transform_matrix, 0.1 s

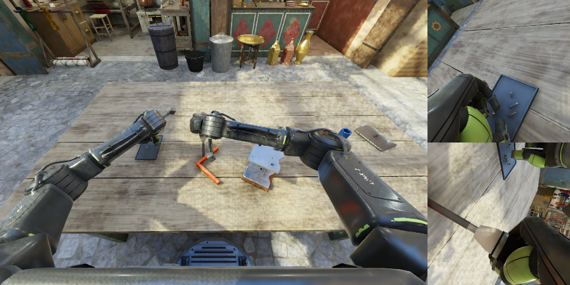R 579 32 114, 71 -34 -61, 27 94 -22, 0, tips 16 44 122, 21 50 125, 4 45 121, -12 47 122, -27 89 109. L 556 286 32, 0 0 -100, -53 -85 0, 4, tips 17 -33 106, 18 -61 108, 6 -43 74, -10 -40 66, -21 -39 60. Base. Head 0 50. Camera 101 2 580, 64 0 -77, 0 -100 0
right matrix: -0.651 0.265 0.711 0.579 0.007 0.939 -0.343 0.032 -0.759 -0.218 -0.613 0.114; gripper: 0.000; thumb: 0.016 0.044 0.122; index: 0.021 0.050 0.125; middle: 0.004 0.045 0.121; ring: -0.012 0.047 0.122; little: -0.027 0.089 0.109
left matrix: 0.846 -0.534 -0.001 0.556 -0.534 -0.846 -0.002 0.286 0.000 0.002 -1.000 0.032; gripper: 0.004; thumb: 0.017 -0.033 0.106; index: 0.018 -0.061 0.108; middle: 0.006 -0.043 0.074; ring: -0.010 -0.040 0.066; little: -0.021 -0.039 0.060
base: 0.000 0.000 0.000
head: 0.001 0.872

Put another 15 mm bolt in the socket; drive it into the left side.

right matrix: -0.632 0.278 0.724 0.580 0.039 0.944 -0.329 0.034 -0.774 -0.180 -0.607 0.116; thumb: 0.020 0.065 0.112; index: 0.018 0.024 0.112; middle: 0.004 0.043 0.121
left thumb: 0.018 -0.033 0.107
base: 0.000 0.000 0.001
